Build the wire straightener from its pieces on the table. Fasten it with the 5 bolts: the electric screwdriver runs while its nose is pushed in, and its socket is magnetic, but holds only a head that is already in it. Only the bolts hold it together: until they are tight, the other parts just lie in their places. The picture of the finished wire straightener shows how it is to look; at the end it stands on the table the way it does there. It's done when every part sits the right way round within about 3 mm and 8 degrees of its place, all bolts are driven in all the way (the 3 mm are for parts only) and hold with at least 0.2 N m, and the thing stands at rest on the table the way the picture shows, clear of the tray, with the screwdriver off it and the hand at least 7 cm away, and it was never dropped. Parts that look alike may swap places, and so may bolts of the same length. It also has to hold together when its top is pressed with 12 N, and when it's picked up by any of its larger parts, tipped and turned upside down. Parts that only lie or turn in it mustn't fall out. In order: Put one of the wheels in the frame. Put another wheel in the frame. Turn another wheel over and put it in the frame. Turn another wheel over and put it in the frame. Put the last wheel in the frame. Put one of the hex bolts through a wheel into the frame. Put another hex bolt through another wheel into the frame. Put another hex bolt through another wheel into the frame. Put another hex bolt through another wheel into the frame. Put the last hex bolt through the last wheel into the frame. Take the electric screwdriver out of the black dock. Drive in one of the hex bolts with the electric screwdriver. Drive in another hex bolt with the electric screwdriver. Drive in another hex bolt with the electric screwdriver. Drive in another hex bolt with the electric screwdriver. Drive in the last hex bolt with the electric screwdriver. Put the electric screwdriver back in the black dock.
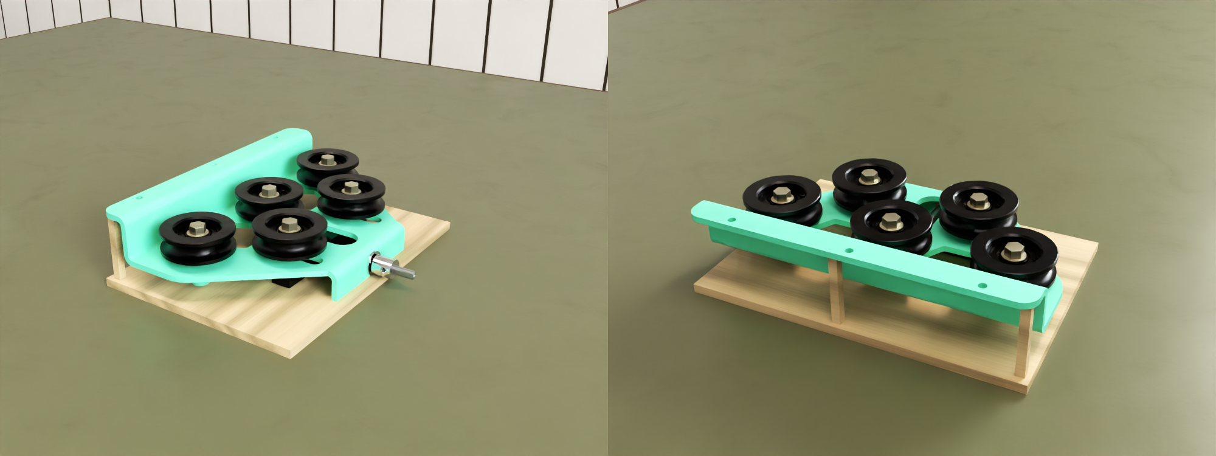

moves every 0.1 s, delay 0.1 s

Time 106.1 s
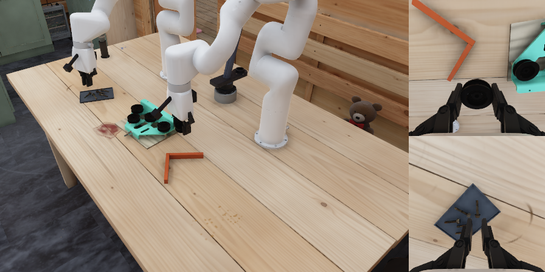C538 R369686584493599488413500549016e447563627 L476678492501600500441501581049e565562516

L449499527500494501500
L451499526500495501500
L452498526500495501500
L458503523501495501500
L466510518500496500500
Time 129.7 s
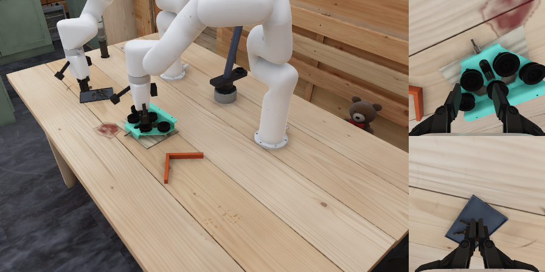C538 R367689578507599491428511568005e440566615 L441680513495600506470493595054e533568495

R517482493492533485500 L470469537515488509500
R517486493494532483500 L468476539515489508500
R518487492495532482500 L466479542515489507500
R520488490496531481500 L465480542514490507500
R521488492497530480500 L465480540515490506500
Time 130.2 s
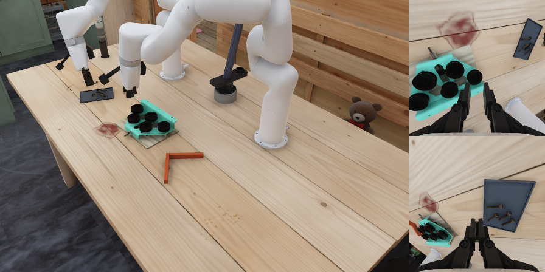C538 R376680573523593471485533593005e444564623 L425666533478593529454464581023e533568496

R523487491498529478500 L467483537514491506500
R524487491499530477500 L470491533512492505500
R525489490500528476500 L479501526508495503500
R525490490500527475500 L487508517
R524491489501526473500 L493509508
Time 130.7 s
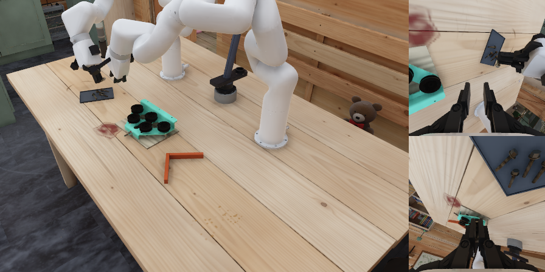C538 R388674568538579452547528584005e446563628 L410661550467584543447446566023e523573495

R522493489502524473500
R521496489503519477500
R521500488502512485500 L500500499
R520503487501506492500
R514506488500502497500
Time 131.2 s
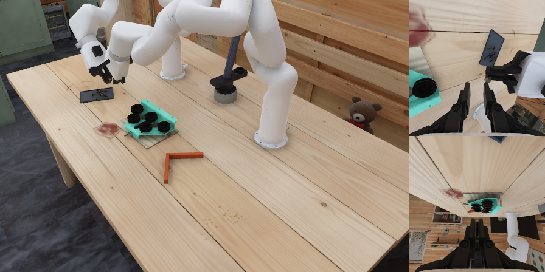C538 R399671563547566441577502563005e447563629 L409663551467584543448446566023e521574495

R507506492
hold
hold
R500500500
hold
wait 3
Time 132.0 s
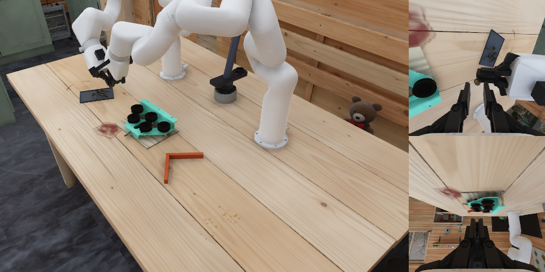C538 R403673559547564440579500562005e447563627 L409663551467584543448446566023e521574495

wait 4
L498503501
L497506502
L496509504
L495508505
L495508505
L496507503
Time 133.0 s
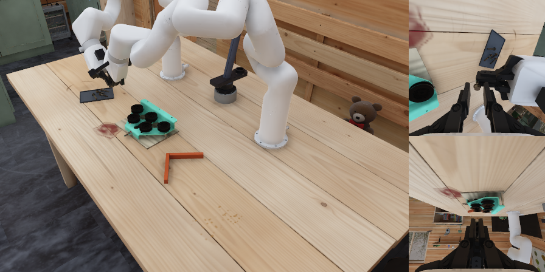C538 R403673559547564440579500562005e447563628 L408666553467584543447446566023e518576495

hold
hold
hold
L500500500500500500477
hold
hold
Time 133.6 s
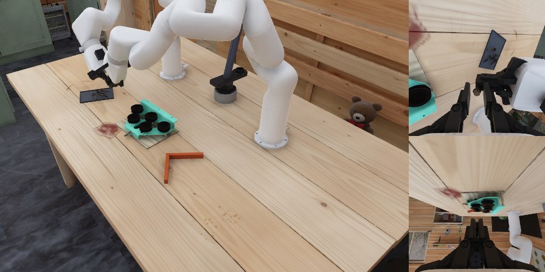C538 R403673559547564440579500562005e447563628 L407667553467584543448446566023e516577495

hold
hold
hold
hold
hold
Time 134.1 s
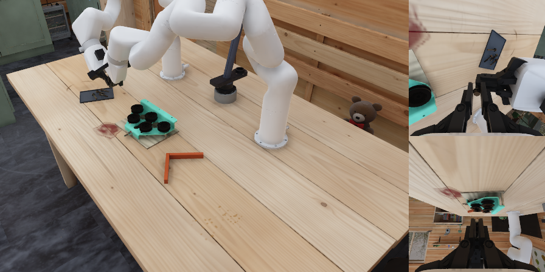C538 R403673559547564440579500562005e447563628 L407667553467584543448446566013e516577495

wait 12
R500500500500500500514
hold
hold
hold
hold
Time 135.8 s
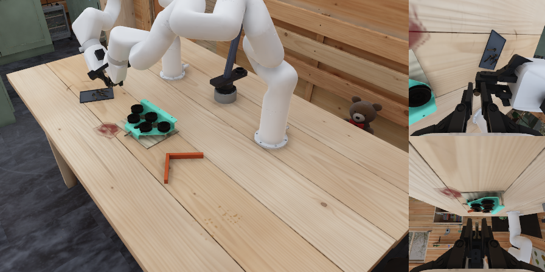C538 R403673559547564440578500562020e447563628 L407667553467584543448446566013e516577495

hold
R499499502 L501498499499500500500
R496495504 L503493496498500499500
R491490510501499503500 L511492493492498497500
R487484517504496509500 L526497490482495493500
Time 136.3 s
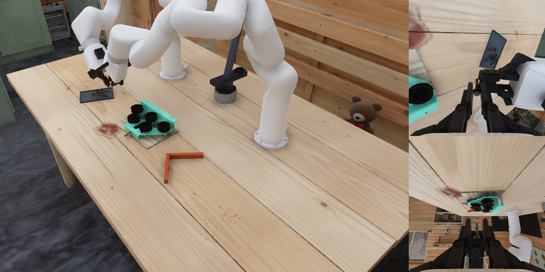C538 R402672560547565440578500562020e447563628 L408666552468585541447448567013e517577496

R484485524509492516496 L541504490473494490500
R483491528513488523500 L549509487467492490500
R484502531516485526500 L546515484468491491500
R484511532518483526506 L537521488474493493500
R485519532520482525500 L524522490483495495500
